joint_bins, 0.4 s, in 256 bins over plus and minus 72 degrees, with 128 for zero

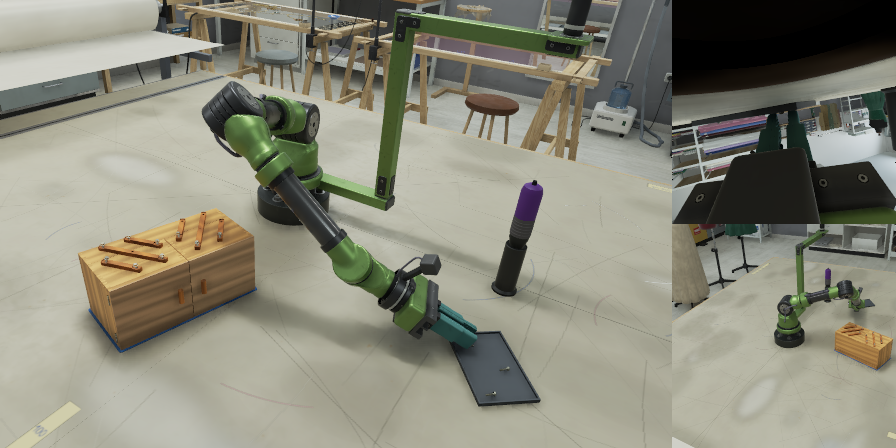R joints -11 67 50 103 -104 -21 -142, 215 497 785, -30 84 -45, -94 -33 0, 12. Camera 879 607 1348, -75 -42 -51, -52 85 6

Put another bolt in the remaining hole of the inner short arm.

128 129 128 127 128 128 127 31
